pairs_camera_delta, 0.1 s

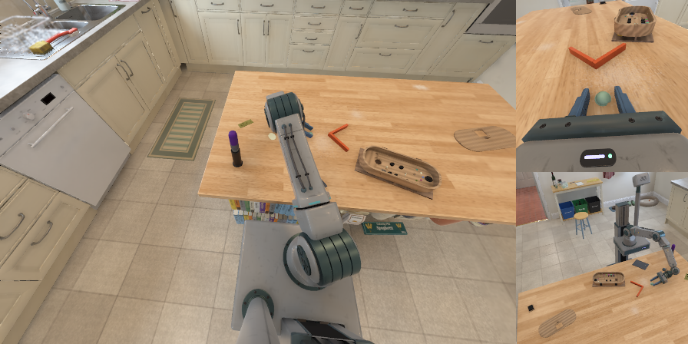R 270 -208 891, 88 39 28, -20 83 -52, 46. Base. Head 5 58. Camera 667, 0 -53 -85

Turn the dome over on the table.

position x=+1 y=+3 z=+5 rotation rx=+0.2 ry=+0.1 rz=+0.2 | base forward=+0 left=+0 turn_left=+0.0 | head pan=-0.1 tilt=-0.1
